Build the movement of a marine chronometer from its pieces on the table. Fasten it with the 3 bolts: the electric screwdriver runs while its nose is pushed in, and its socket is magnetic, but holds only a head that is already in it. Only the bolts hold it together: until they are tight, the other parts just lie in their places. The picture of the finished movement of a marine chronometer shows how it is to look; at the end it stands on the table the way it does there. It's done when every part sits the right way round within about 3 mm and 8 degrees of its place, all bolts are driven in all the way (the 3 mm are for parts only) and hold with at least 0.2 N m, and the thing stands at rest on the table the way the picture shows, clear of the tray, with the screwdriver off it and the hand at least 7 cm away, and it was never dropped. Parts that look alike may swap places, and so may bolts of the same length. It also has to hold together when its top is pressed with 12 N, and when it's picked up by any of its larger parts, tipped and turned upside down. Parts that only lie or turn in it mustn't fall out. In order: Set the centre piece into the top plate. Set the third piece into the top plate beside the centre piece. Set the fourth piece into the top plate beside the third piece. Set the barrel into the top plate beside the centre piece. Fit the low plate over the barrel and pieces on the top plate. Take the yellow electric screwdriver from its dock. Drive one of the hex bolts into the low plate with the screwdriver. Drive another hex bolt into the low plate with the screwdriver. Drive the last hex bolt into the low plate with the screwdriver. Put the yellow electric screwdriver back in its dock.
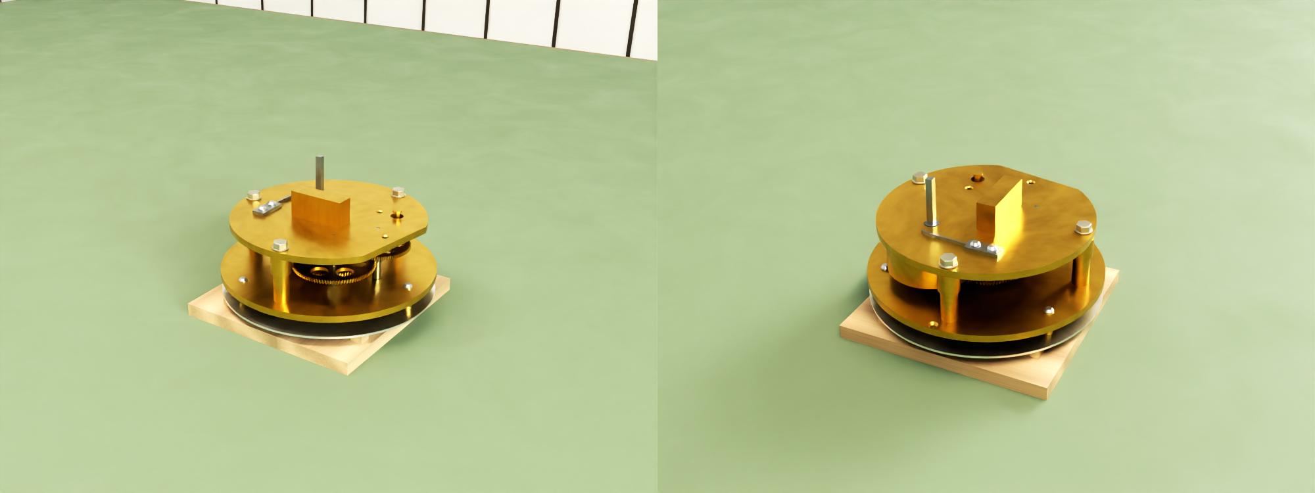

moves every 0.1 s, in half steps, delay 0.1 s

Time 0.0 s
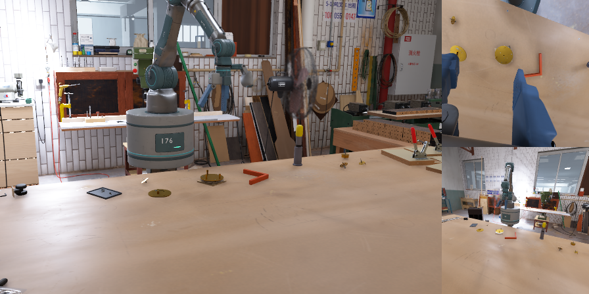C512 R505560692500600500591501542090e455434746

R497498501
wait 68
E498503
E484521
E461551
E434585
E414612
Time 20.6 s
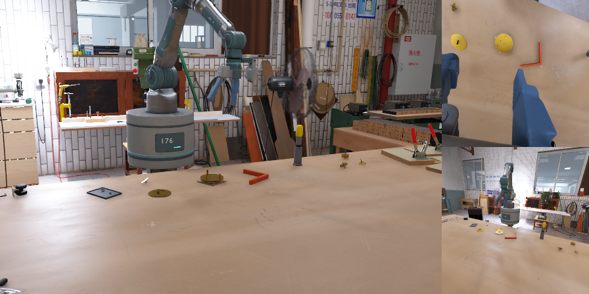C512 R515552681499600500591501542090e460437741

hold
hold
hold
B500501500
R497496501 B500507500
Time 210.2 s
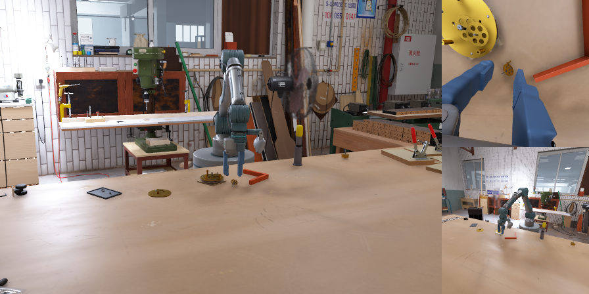C512 R523625670500600496599500510041e516508752

R506498498496558496497
R504502500498548498500
R502504502498536498500
R502506501498522499500
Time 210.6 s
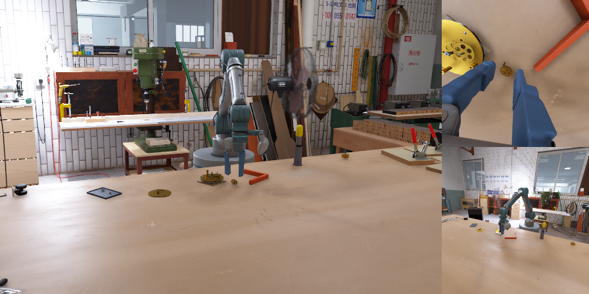C512 R524625670501600494596498471038e517507752

R501506502497510499500
R501504502
R501500502500500500500
hold
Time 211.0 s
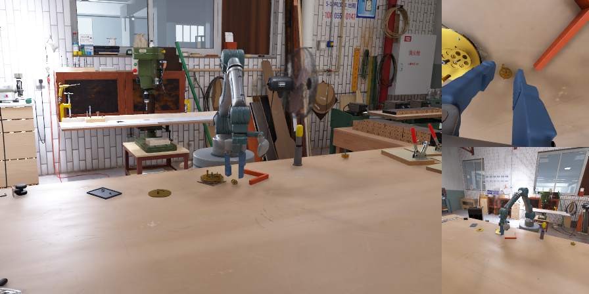C512 R524627670501600492593496464038e517508752

hold
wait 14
R501502502
R501510502
R498518501
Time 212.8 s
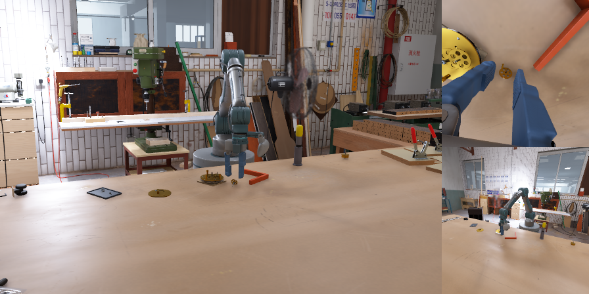C512 R524627670501600493593497464038e517508752

R498520501
R499518503
R500514504
R499508503
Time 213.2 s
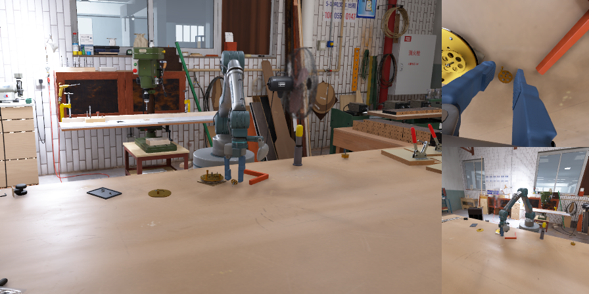C512 R524631669501600493593497464038e517509750

R499504503
R499500503
R499498503
R501496502500500500487
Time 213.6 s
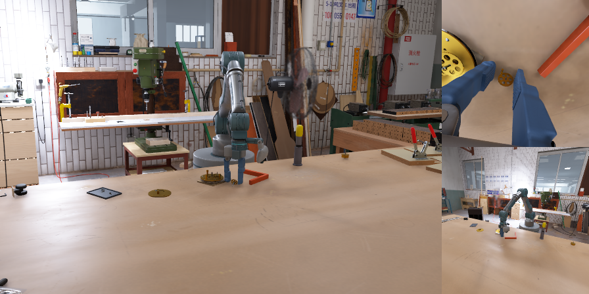C512 R523633670501600493593497464038e517510749

hold
R501498502
hold
hold
R501498502500500500496
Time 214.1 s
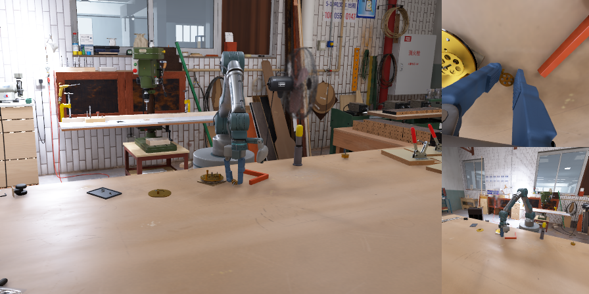C512 R523633670501600493593497464028e517510749

hold
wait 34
R501494502
R501490504
R504482509501502497500
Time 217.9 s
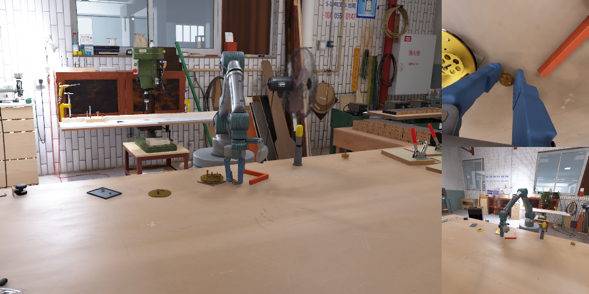C512 R523633670501600493593497464028e517510749

R510476520503504497500
R518470536507506495500
R528466554510508492500
R537466576515510489500
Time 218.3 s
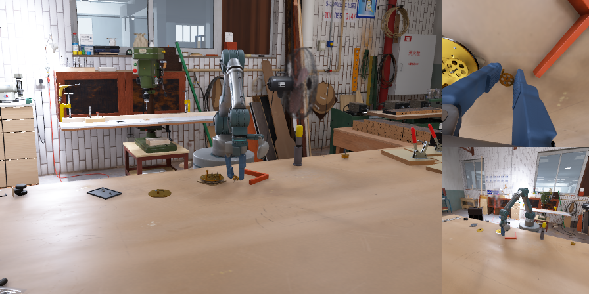C512 R525629674503600495592496462028e517507753

R546470593521514487500
R551474600522514486500
R551478602522514485500
R548484601524516485500
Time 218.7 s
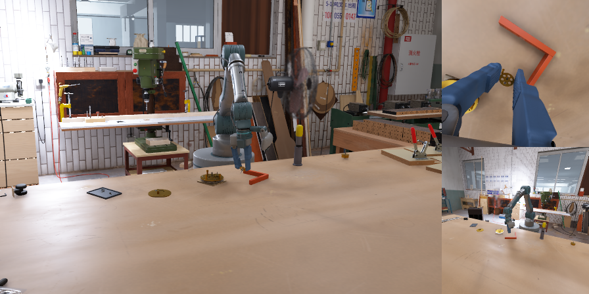C512 R534623691511599507588493452028e518502762

R544490597523514488500
R535500584519512489500
R526510569515510491500
R515518545513506494500
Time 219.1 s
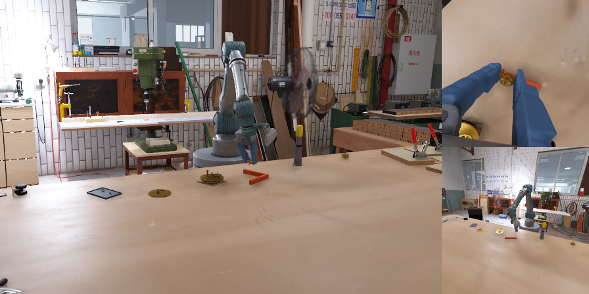C512 R543621711521596519582493443028e518498770

R508520526508504497500
R505518511
R501510504
R498504501
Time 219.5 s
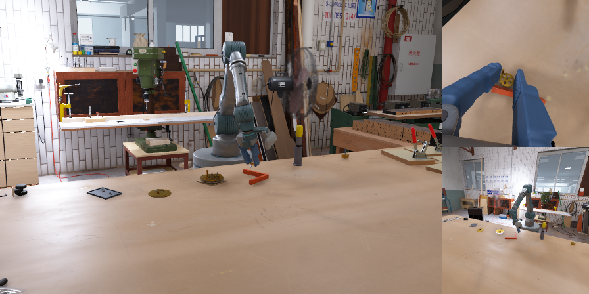C512 R545625717525594524579495439028e519498769

hold
hold
R501498502
hold
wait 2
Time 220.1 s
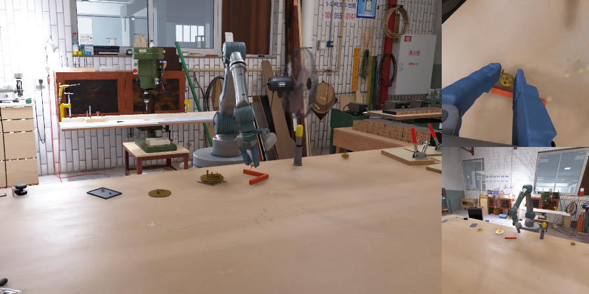C512 R545626717525594524579494439028e519499768

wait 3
R499500498
R496502498
R494504495498498501500
R493502493493498505500
R491500491487500509500
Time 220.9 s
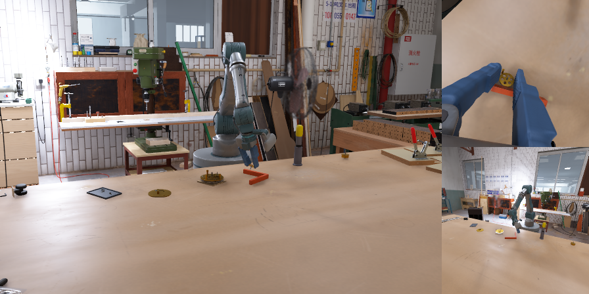C512 R545627716524594523580494440028e519499767

R491496491483500514500
R491496491480500517500
R490496490478500518500
R489498491478500518500
